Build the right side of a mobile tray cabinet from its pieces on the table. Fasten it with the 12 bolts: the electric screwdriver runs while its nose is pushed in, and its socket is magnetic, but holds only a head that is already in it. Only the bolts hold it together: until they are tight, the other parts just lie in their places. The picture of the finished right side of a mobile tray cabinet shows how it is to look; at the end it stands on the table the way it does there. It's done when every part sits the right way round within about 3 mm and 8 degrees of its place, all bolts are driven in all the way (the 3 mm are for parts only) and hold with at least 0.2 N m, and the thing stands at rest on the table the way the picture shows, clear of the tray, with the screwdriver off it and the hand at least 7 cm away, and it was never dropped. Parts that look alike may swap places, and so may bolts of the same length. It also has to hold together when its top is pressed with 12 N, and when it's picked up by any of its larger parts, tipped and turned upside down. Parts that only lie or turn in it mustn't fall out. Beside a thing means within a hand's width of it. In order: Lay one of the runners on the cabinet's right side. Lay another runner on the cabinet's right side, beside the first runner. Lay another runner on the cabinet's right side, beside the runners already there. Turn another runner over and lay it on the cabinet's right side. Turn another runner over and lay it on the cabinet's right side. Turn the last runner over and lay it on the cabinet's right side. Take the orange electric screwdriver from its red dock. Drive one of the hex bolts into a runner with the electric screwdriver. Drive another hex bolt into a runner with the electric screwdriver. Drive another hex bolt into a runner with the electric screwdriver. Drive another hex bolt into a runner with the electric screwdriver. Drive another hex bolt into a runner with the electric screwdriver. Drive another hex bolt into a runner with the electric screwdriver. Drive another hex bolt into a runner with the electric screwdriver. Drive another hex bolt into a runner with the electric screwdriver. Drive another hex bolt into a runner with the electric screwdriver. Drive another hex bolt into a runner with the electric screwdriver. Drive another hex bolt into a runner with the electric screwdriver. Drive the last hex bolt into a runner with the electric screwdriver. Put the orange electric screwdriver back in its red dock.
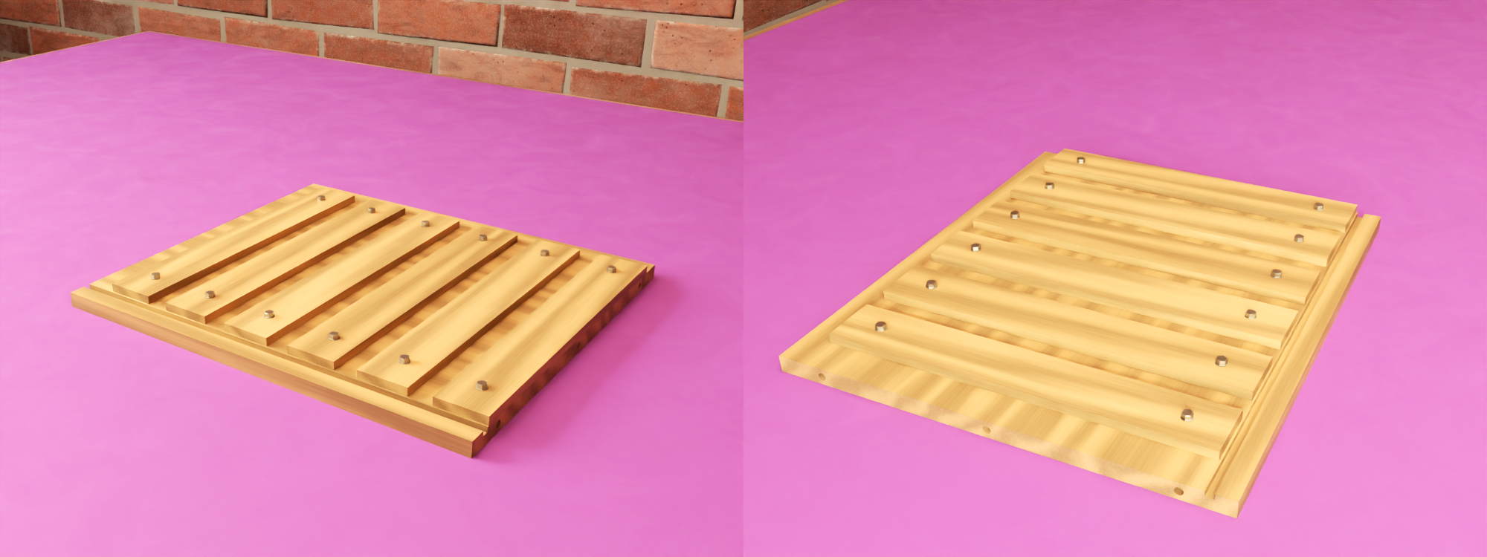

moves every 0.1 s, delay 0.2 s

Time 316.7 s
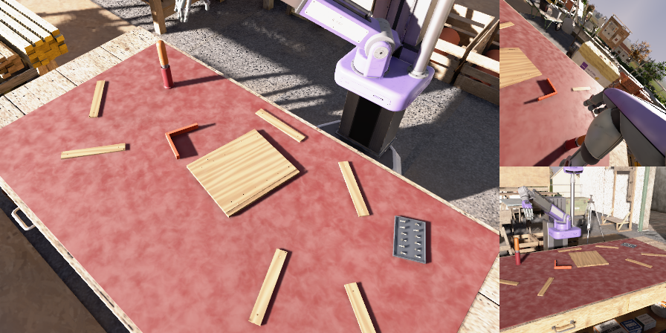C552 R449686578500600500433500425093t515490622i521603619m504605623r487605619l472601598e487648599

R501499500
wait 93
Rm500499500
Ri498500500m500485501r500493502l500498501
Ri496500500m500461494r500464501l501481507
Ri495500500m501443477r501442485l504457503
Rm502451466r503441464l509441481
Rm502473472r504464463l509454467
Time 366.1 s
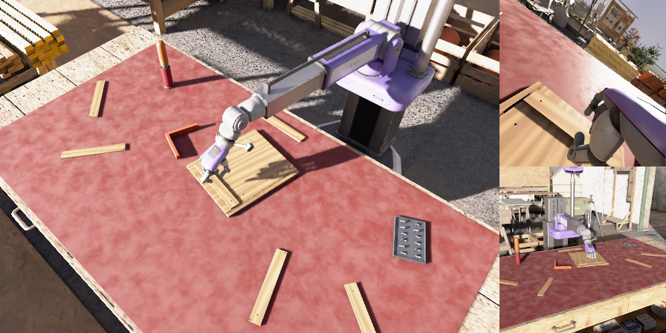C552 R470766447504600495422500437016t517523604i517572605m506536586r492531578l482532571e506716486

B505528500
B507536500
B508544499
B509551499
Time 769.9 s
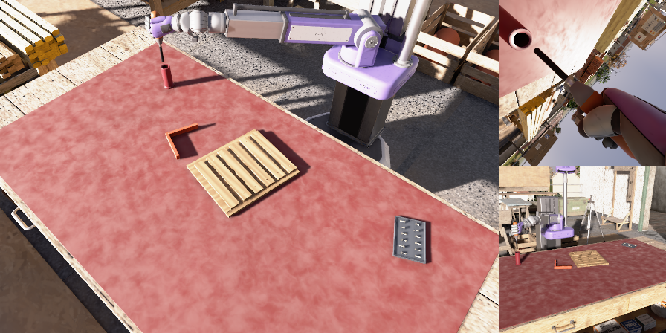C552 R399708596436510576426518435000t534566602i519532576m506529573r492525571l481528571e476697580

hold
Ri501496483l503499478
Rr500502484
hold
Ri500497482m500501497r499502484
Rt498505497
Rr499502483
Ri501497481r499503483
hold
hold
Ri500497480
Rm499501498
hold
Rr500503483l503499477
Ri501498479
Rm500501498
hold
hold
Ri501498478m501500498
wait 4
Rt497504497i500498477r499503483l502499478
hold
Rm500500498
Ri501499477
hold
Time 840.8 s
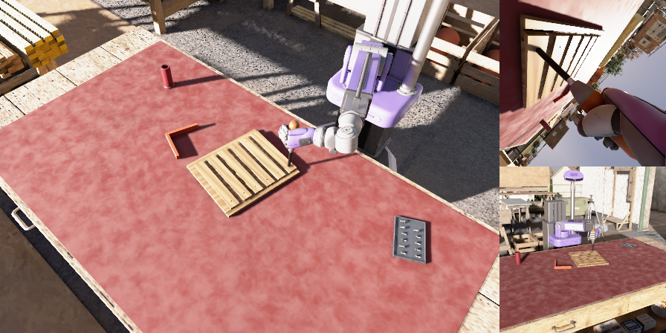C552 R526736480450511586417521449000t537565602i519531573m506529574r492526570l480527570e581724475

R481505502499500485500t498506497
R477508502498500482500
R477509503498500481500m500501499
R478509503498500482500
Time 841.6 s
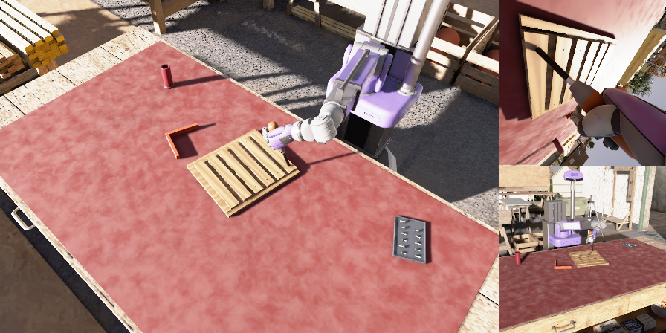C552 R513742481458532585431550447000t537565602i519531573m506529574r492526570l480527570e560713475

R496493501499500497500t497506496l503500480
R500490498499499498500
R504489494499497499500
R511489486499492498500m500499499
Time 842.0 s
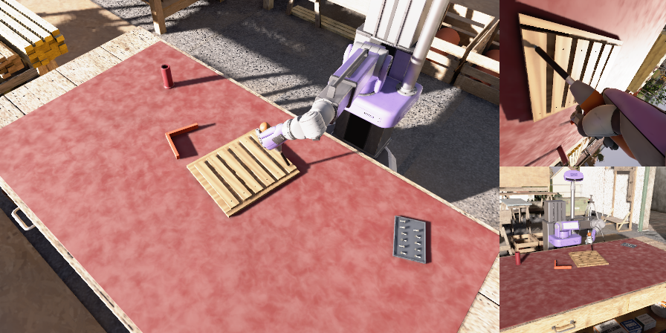C552 R510741481461535585436556448000t536565602i519531573m506529574r492526570l480527570e557710474

R517490479498487497500
R522492473498483497500
R526494469498481496500m500500498l502500480
R530496467498481496500
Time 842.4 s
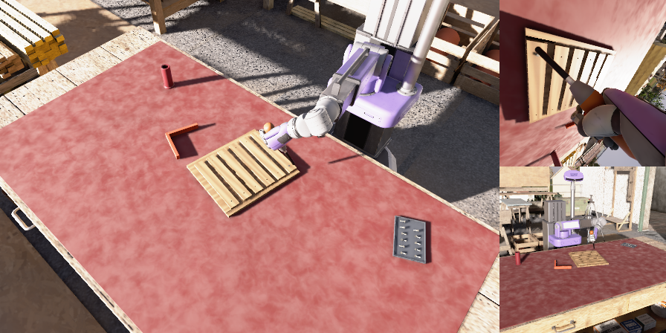C552 R515738474451537579444557439000t536565602i519531573m506529574r492526570l480527570e564706473

R533498465497480496500
R534500466497480497500
R535500467497480497500
R535501467497481497500
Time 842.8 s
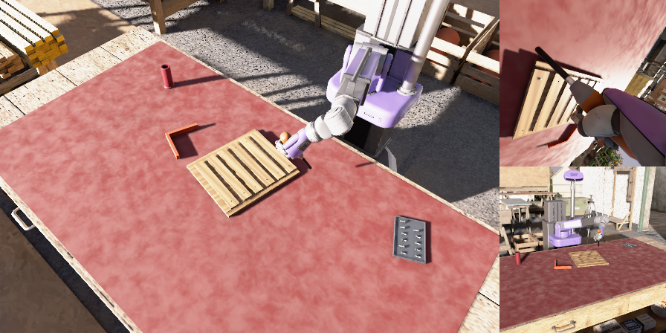C552 R526737460434540563465558426000t536565602i519531573m506529574r492526570l480527570e577704471

R535501466497480497500
R538501466497480497500l503500480
R541500466496480498500
R542499467496480498500
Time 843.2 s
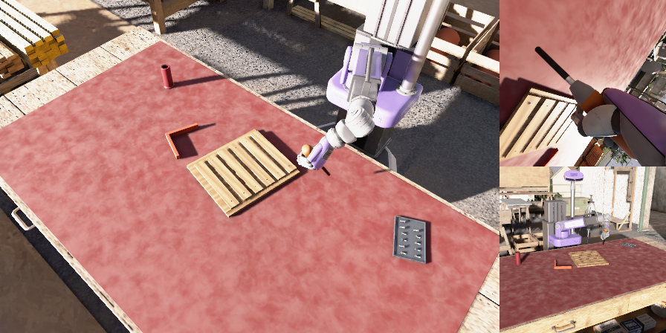C552 R538738448422543546484557419000t536565602i519531573m506529574r492526570l480527570e585704469

R541498468496480498500i500500483
R542497468496481498500
R543498469496481498500
R545499469495481498500
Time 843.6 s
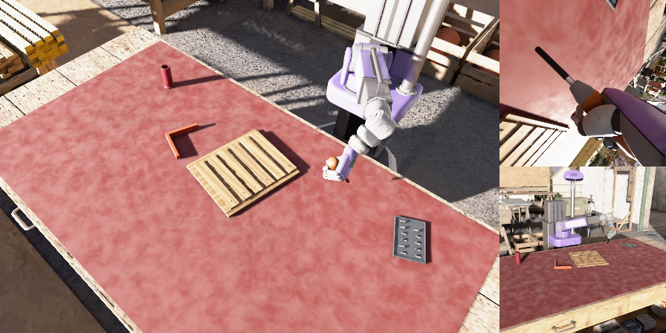C552 R556738431413546519510553416000t536566602i519532573m506529574r492526570l480527570e600704467

R544500471495481499500
R544500472495481499500
R546500473495481499500
R547500475495482499500i501499484
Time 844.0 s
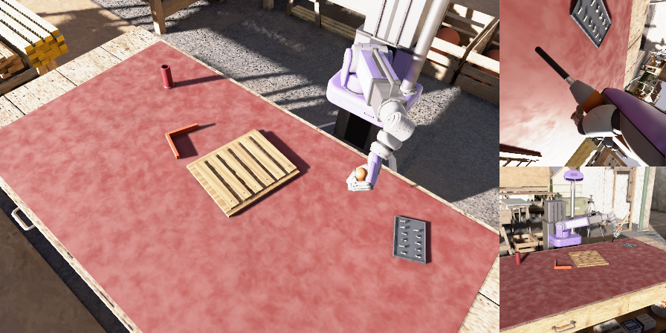C552 R574738418412547494531549419000t536566602i519532573m506529574r492526570l480527570e610705466

R547501477494482499500
R548502477494482499500
R547503478494482499500
R545502479494483499500
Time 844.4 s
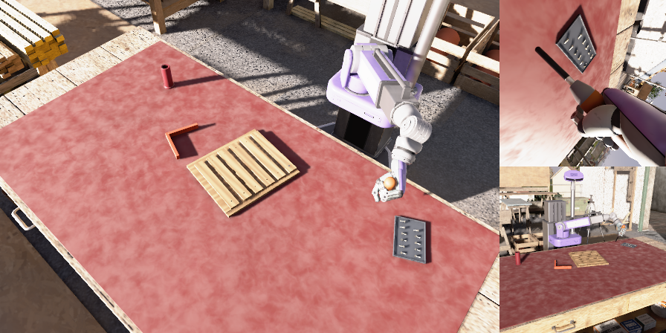C552 R593739408416546470550544425000t536565602i519531574m506529574r492526570l480527570e620708466

R541502481494485499500m500500499r500503481
R531504486496489499500
R520507491497493499500t498505497
R508505496
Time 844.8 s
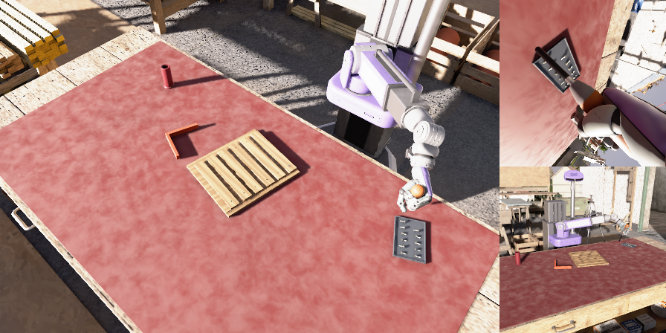C552 R610740399424543450565539434000t536566602i519531574m505529574r492526570l480527570e628711464

hold
R500499501500499499500i501499483
R500499501501499499500
hold
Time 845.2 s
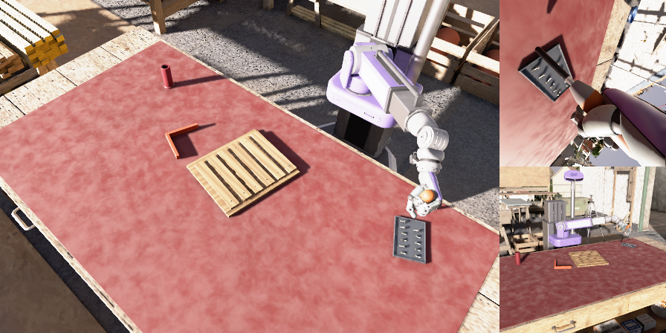C552 R614742397426542447567537436000t536565602i519531574m505529574r492526570l480527570e629713464

R500498501
Rr499503481
R500498501501500499500
hold
hold
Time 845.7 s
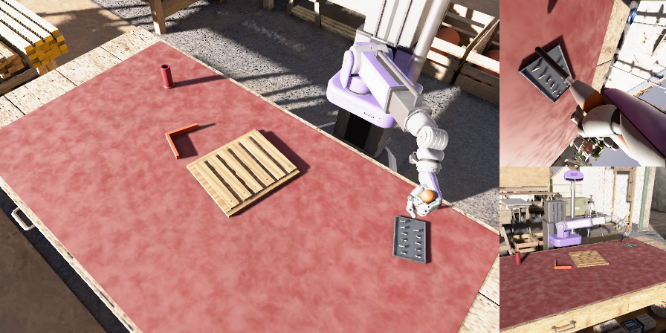C552 R614742397427542446568537437000t536565602i519531573m505529574r492526570l480527570e628713464

hold
hold
Rt499505497
hold
Ri502500484
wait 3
Rr500503481
Ri501500484
hold
hold
R499497502499500499500
R499496503497500499500i500500484
R497494504494500500500
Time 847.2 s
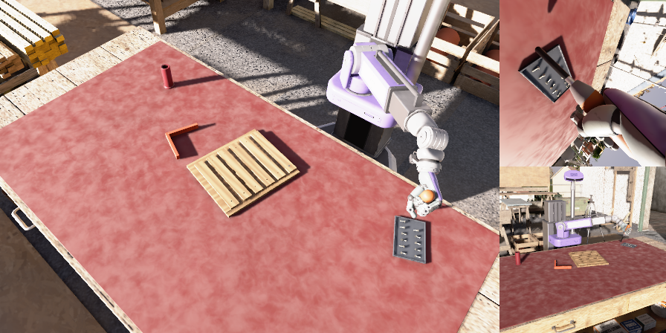C552 R614742397427543446568537437000t537565601i519531573m506529574r492526570l480527570e628713464

R495493506490500500500
R493491508487499500500t497506497
R491490510484499500500
R490491511483499501500
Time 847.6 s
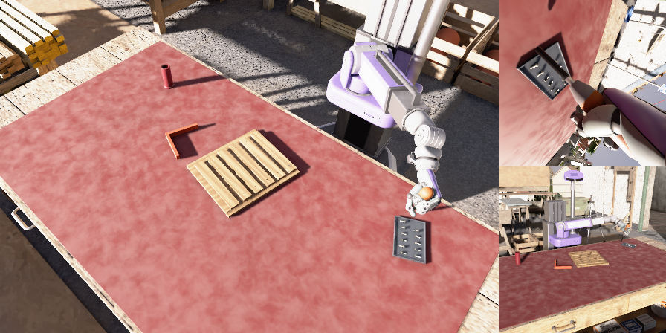C552 R613741397427538443568532434000t537565601i519531573m506529574r492526570l480527570e627714467

R491493511483500501500
R493494510486500501500
R495496508489499500500
R496498504493499500500
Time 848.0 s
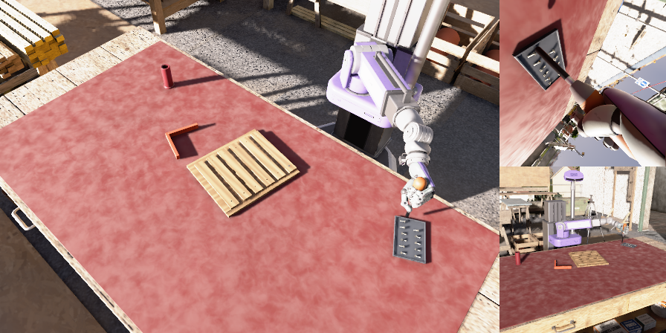C552 R609737401428522435569516429000t536565602i519532573m505529574r492526570l480527570e624722479

R498501501m500501498r500503482
Ri501499484
R500500500
hold
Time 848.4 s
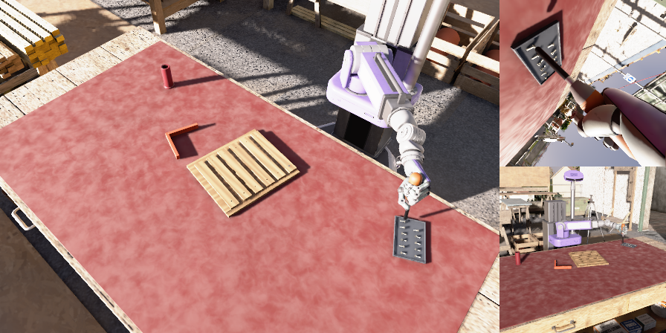C552 R608737402428516432569510429000t536565602i519532573m505529574r492526570l480527570e623725481

R500499501m500500499
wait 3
Rt498505497
Rm500499498
hold
R500499501
R501501500
R501502499
R501502499m500500499r499503482
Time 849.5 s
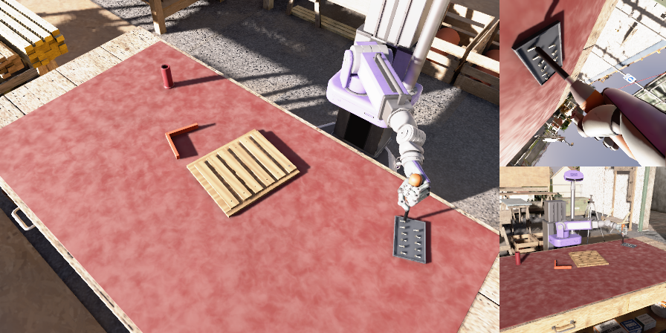C552 R608738402428516432569510429000t536565602i519531573m505529574r492526570l480527570e623726480

R500501499
R500501500
R499501500
R500500500
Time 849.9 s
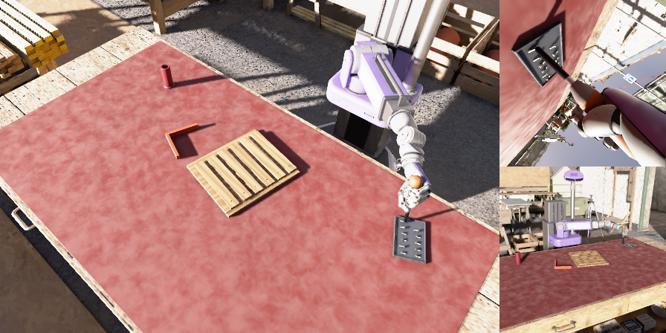C552 R608739401428516432569510429000t536565602i519531573m505529574r491526570l480527570e623727480

R500500500
R500500500
hold
hold
hold
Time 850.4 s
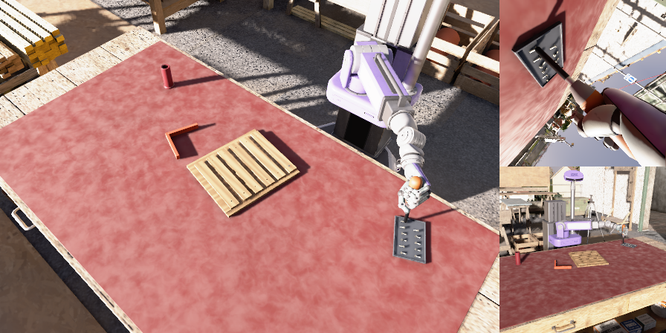C552 R608739401428517432570510429000t536565602i519531573m505529574r491526570l480527570e623727479

Rr500503482
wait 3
Rl503500481
R499499501
R499498501t498506497
hold
R500498502499501500500
R501499502499502500500
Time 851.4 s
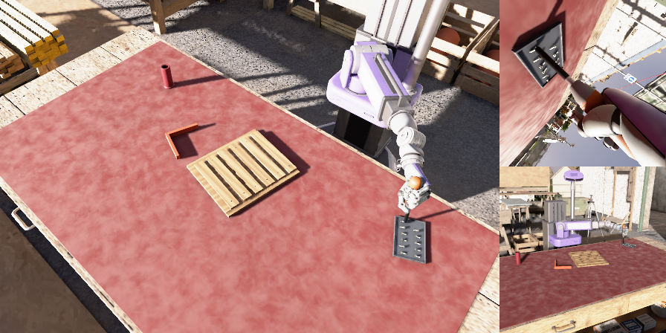C552 R608739401428517432569510429000t536565602i519531573m505529574r492526570l480527570e623727479

R499499505500506500500
R496499509501510500500i502500484
R493499512500513500500
R493498513500514500500
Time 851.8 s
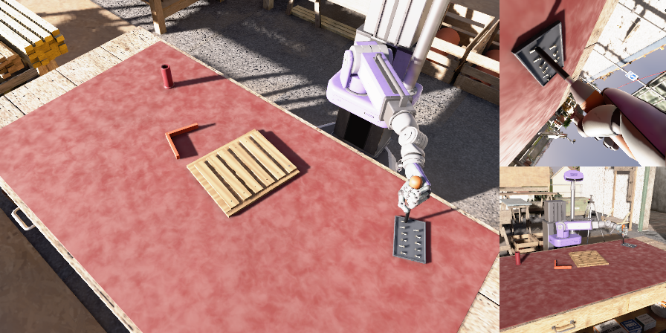C552 R608739402424517438564510424000t536565602i519531573m505529574r492526570l480527570e626727480

R495498511500512500500
R498499509500509501500
R499499508500507500500
R499499507500506500500i501499484
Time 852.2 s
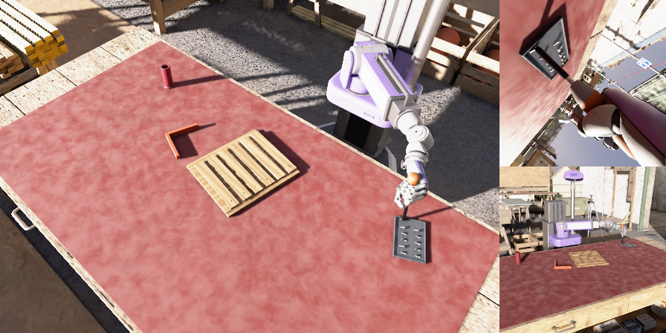C552 R606739407416517449553510416000t537565602i519531573m505529574r492526570l480527570e629727480

R499499506501506500500
R499499506501506500500t497506496
R498499505500505500500
R497499504m501501499
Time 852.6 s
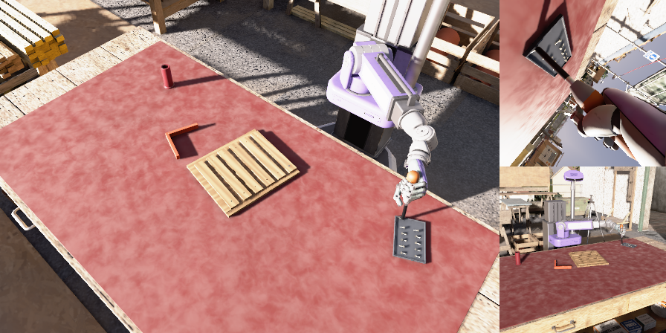C552 R605739409412517457545510411000t537565602i519531574m505529574r492526570l480527570e632727480

R497499502
R497499501i500500484
hold
R499499501m500500498
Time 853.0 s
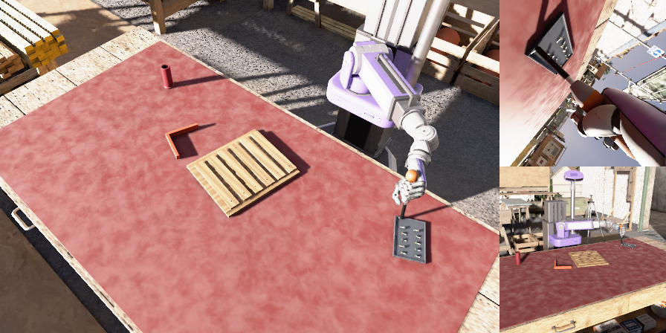C552 R604739410410516459542509410000t536565602i519531573m506529574r492526570l480527570e633727480

hold
Rm499500498
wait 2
Rm500499498
Rt498505497i501499484l502500481
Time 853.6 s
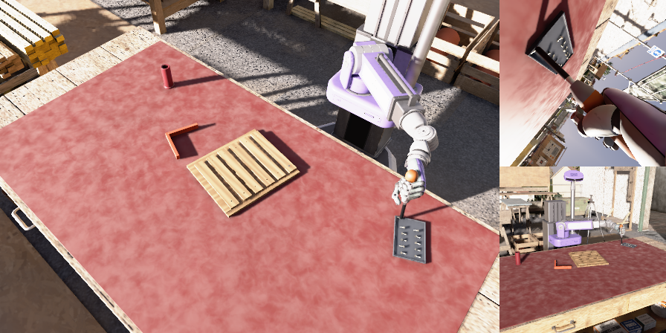C552 R604739410410516459542509410000t536566602i519532573m505529574r492526570l480527570e633727480

hold
R500498500
R500498499
R500496499m500500499l503500481
R500495499501500500500
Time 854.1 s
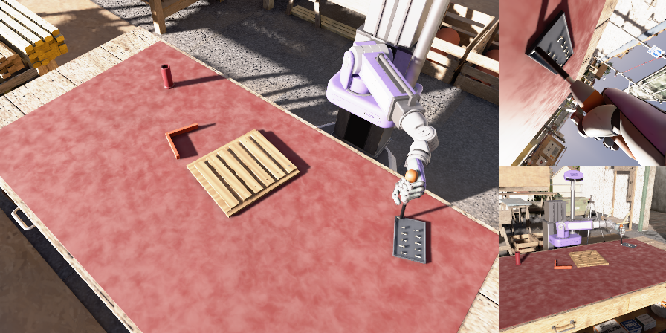C552 R604739410410516459542509410000t536565602i519531573m505529574r492526570l480527570e633727480

R502494496504499501500
R505493492507498503500
R509494487512497506500
R511496483515496508500
